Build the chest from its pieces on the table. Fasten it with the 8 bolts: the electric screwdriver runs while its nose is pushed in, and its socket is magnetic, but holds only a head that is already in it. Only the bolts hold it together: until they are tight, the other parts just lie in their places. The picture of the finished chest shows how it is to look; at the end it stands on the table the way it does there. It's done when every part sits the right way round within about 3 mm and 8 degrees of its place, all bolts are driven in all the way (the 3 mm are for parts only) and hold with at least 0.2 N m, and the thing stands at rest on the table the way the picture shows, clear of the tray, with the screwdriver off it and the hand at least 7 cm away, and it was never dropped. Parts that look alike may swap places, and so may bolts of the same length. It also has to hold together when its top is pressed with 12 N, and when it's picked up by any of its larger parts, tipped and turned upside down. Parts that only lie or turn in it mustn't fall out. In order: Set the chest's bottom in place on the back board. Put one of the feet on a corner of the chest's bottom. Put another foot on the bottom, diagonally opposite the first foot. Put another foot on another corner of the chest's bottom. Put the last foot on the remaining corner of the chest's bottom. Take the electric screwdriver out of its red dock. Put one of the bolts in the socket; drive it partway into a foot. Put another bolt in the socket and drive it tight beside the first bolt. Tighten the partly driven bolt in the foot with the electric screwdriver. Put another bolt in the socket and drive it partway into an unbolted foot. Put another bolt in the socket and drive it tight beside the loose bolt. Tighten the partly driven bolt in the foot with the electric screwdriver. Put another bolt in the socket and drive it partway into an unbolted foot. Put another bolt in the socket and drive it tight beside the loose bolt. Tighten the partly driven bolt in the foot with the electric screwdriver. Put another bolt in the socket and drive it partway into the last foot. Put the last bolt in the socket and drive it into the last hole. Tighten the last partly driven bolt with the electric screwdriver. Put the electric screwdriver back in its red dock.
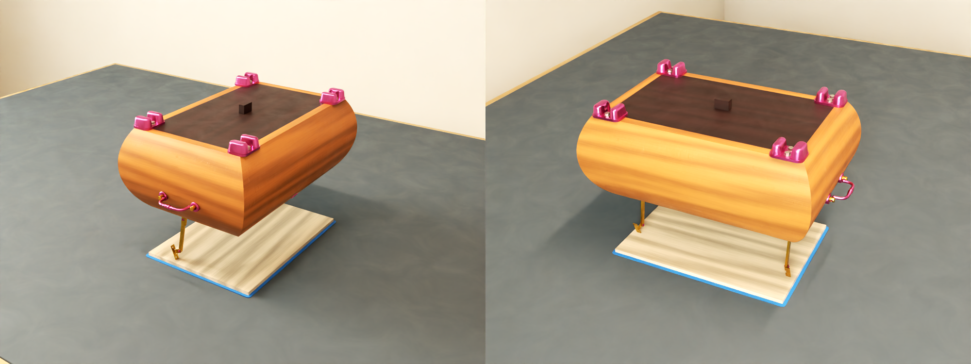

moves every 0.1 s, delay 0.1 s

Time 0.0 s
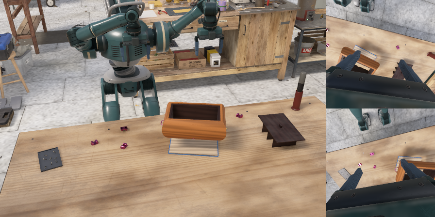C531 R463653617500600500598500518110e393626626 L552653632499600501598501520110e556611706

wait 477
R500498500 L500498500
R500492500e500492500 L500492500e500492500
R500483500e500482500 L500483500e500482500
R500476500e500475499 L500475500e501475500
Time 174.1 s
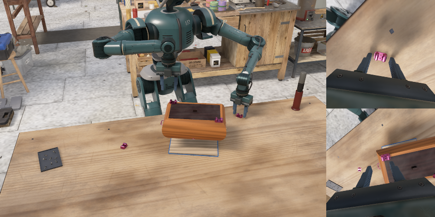C531 R502680590500600499599500486050e427630600 L599744628500600501579501439050e628666694

hold
L500502499
hold
L500500500500500500460
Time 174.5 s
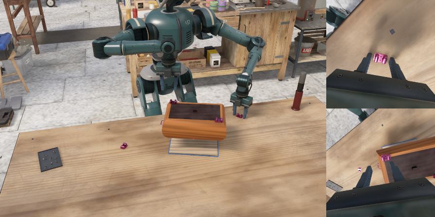C531 R502680590500600500599500486050e427630600 L599745628500600501579501439050e628667694

L500500500500500500460
L500500500500500500460
L500500500500500500464
hold
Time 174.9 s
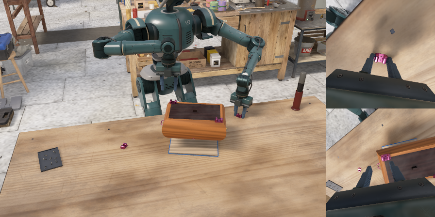C531 R502680590500600500599500486050e427630600 L599745628500600501579501439035e628667694

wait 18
L500493500500499500500
L500484500
L496471495500496500500
L489462489500493500500
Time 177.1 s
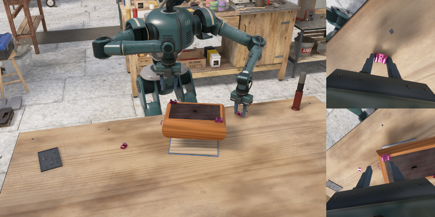C531 R502680590500600500599500486050e427630600 L599741628500600501580501440035e628666694

L482458481501491500500
L477458475501490500500
L474460470500490500500
L473463469500490500500
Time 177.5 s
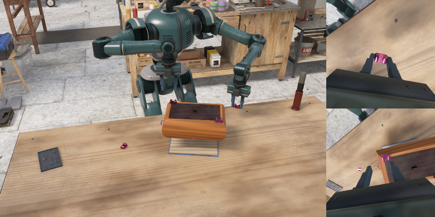C531 R502680590500600500599500486050e427630600 L591723620500600502587501451035e627662687

L473466468500490500500
L473467466500490500500
L472467467500490500500
L472466468500490500500
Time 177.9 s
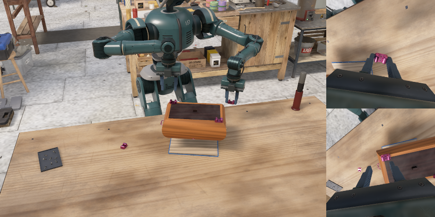C531 R502680590500600500599500486050e427630600 L579709606499600502594501465035e618657672

L472466467500490500500e470480467
L472467466500490500500
L472470467500490499500
L473475468499491499500
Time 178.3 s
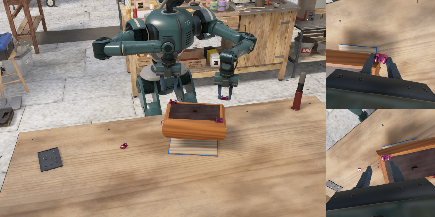C531 R502681590500600500599500486050e427631600 L567695592499600503598502479035e605650658

L480488476499493500500
L489500486499496500500
L496506494499498500500
L499506497500499500500
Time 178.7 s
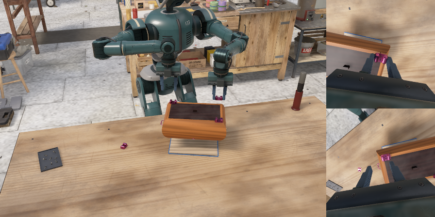C531 R502680590500600500599500486050e427631600 L560691583500600502599501488035e593645650

L499504499500499500500
hold
hold
L501500500
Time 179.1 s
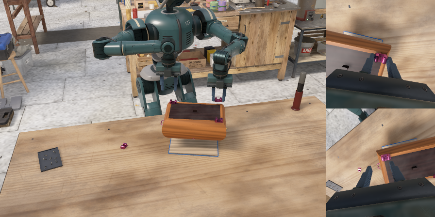C531 R502680590500600500599500486050e427631600 L560692583500600502599501489035e592646650

hold
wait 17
L500502500
L500507500
L500511499
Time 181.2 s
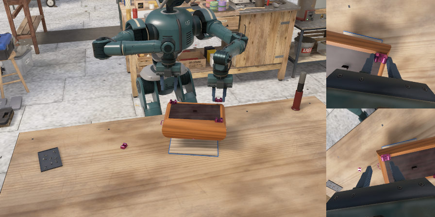C531 R502680590500600500599500486050e427631600 L560693583499600502599501489035e592646650

L501510499
L500508500
L500506500
L500504500
